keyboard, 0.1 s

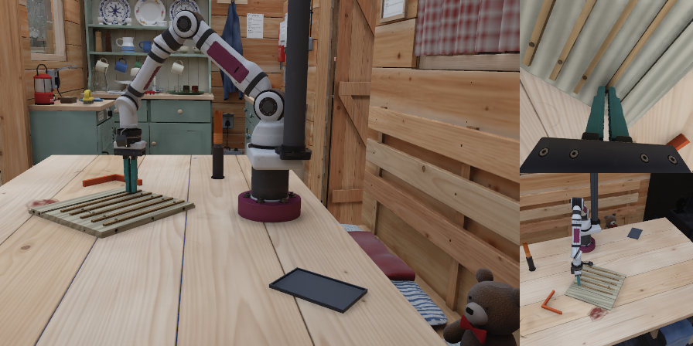R -366 355 1339, 0 100 0, -100 0 10, 5. Camera 1149, 1 22 98, 100 -2 0

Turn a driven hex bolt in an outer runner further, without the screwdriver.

> x5
